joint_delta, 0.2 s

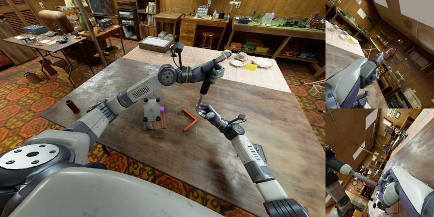R joints 28 22 -39 76 140 -47 -6, 547 13 189, -36 91 21, 93 37 0, 0, tips 17 41 106, 19 54 108, 6 45 63, -10 43 57, -22 42 51. L joints 50 31 -45 109 83 -31 68, 529 -60 418, -26 -97 -4, -96 26 -4, 0, tips 65 -95 79, 22 -35 63, 5 -32 65, -11 -31 64, -28 -42 73. Torso joints 701. Base. Head 22 49. Camera 122 29 649, 60 24 -76, 37 -93 0

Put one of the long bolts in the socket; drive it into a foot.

R499502500503499502501500t503515492i504484486m500500500r500500500l500500500 L498500500500502501498500t499499500i500496496m500495494r499497495l500500499 E499500
